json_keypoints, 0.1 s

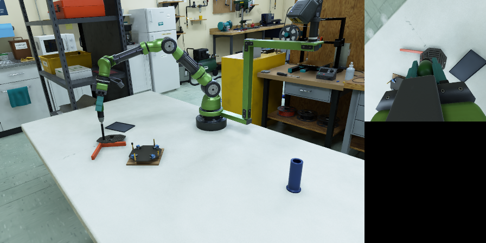R 522 -246 186, 35 1 -94, -38 -91 -15, 36. Camera 946 965 590, -56 -73 -38, -77 63 -6
{"arm": {"points": [480.0, -247.6, 298.9, 532.4, -220.6, 190.7, 511.2, -271.7, 182.1]}}

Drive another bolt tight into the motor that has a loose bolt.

{"arm": {"points": [480.9, -246.9, 294.0, 526.1, -236.2, 182.9, 518.6, -254.4, 179.9]}}
